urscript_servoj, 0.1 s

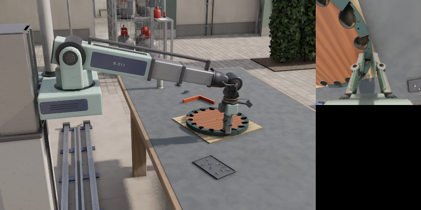R joints 4 77 112 112 2 -78 -4, 708 -37 41, -3 3 -100, 0 -100 -3, 20. Torso joints 695. Base. Camera 83 -1375 728, 21 91 -37, 97 -22 -1
servoj([0.0640, 1.3389, 0.112, 0.112, 0.0342, -1.3669, -0.0737])
rq_move(203)
set_torso([0.695])
set_base([0.000, 0.000, 0.0000])

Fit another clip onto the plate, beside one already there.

rq_move(165)
set_base([0.000, 0.000, 0.0001])
